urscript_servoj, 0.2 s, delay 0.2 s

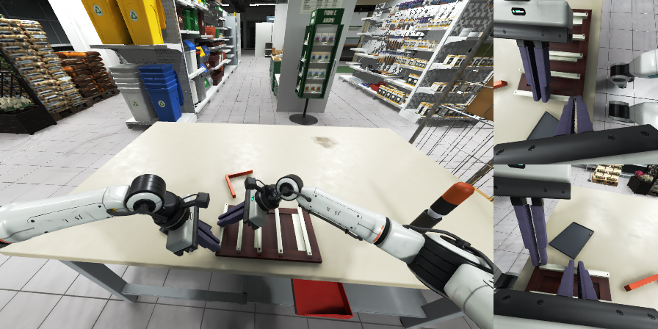R joints 56 21 -71 86 -93 53 -40, 467 108 38, 0 75 -66, 100 1 0, 9. L joints 65 55 -79 124 -104 67 -7, 385 115 42, 10 -38 -92, -96 -26 1, 6. Torso joints 299. Base. Head 4 38. Camera 156 6 521, 79 5 -61, 7 -100 0
servoj([0.9798, 0.3653, -1.2337, 1.5077, -1.6177, 0.9218, -0.7064]) # right
rq_move(237) # right
servoj([1.1365, 0.9558, -1.3776, 2.1640, -1.8146, 1.1733, -0.1281]) # left
rq_move(243) # left
set_torso([0.299])
set_base([0.000, 0.000, 0.0000])
set_head([0.0692, 0.6622])

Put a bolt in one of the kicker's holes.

servoj([0.9793, 0.3633, -1.2361, 1.5026, -1.6185, 0.9242, -0.7070]) # right
rq_move(236) # right
servoj([1.0316, 1.0873, -1.3489, 2.1800, -1.7717, 0.9463, -0.2792]) # left
rq_move(255) # left
set_base([0.000, 0.000, -0.0002])
